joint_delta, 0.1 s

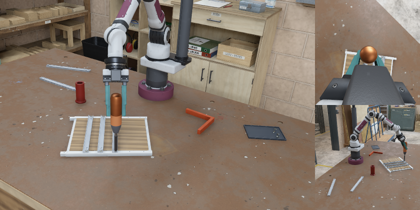R joints -11 33 93 16 37 -57, 511 157 168, 36 30 -88, 64 -77 0, 37. Camera 1260 739 690, -77 -44 -46, -52 85 6

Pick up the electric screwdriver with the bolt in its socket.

R501502498499505498490
